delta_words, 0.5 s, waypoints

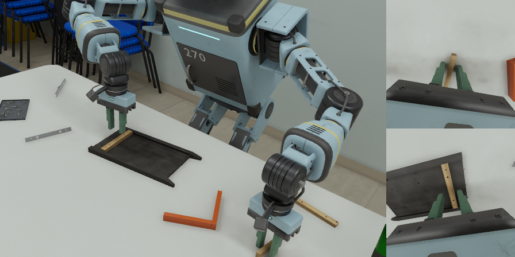R -187 636 1079, 0 100 0, -88 0 48, 32. L 226 686 667, 0 100 0, -69 0 72, 27. Base. Camera 1461, 4 50 87, 100 -8 0

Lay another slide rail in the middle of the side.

L down 1 tipaway 0 close 27
